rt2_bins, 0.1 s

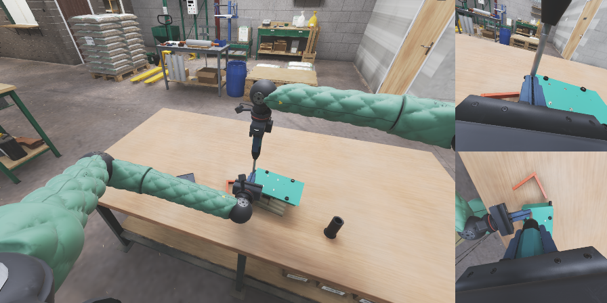R 736 105 321, 0 1 -100, 100 -2 0, 34. L 726 106 163, 99 -1 -16, -1 -100 0, 2. Base. Camera 147 30 766, 74 24 -63, 31 -95 0

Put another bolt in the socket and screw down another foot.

0 128 128 128 128 128 128 255 129 128 128 128 121 129 244 128 128 128
